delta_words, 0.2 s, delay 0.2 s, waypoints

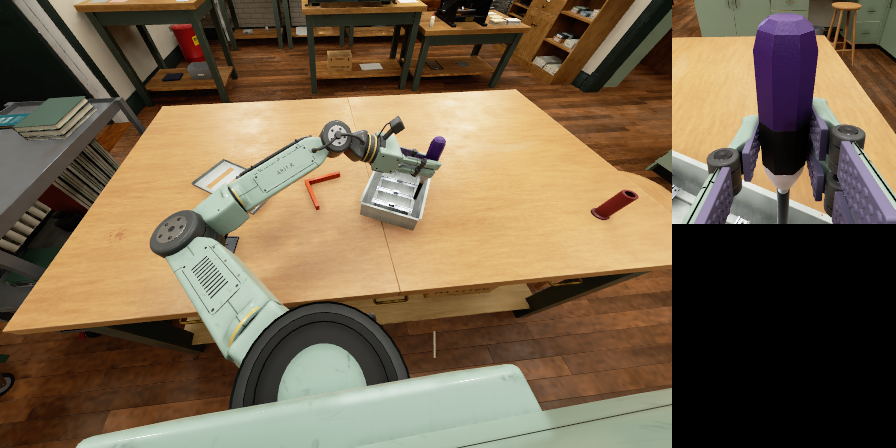R 231 367 456, 96 28 3, 3 0 -100, 30. Base. Head -8 54. Camera 1329, 0 81 59, 100 0 0

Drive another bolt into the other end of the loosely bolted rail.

R right 2 down 23 away 1 tipaway 0 close 30 B500500500 E501500
